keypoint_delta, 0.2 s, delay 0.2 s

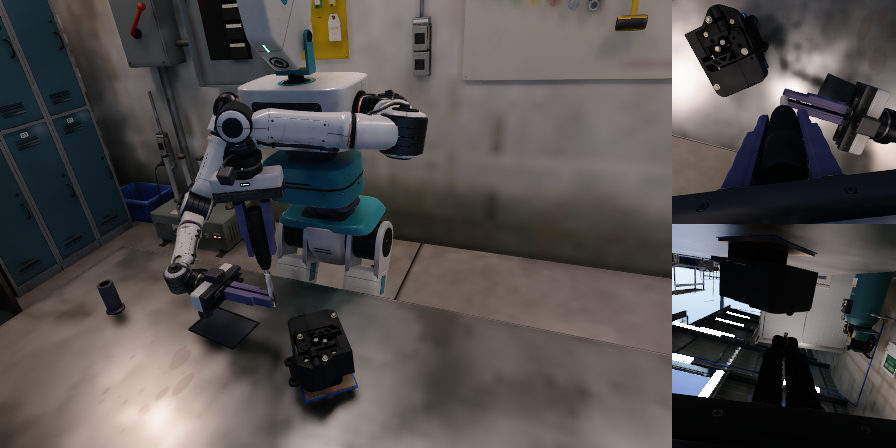R -199 581 732, 91 0 -41, 41 0 91, 5. L -192 446 729, 0 100 0, -100 0 -2, 33. Base. Camera 703, -4 48 87, 100 9 0

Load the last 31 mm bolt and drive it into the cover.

R500498500499499496502499504 L500504500532501500468501499 B500500500
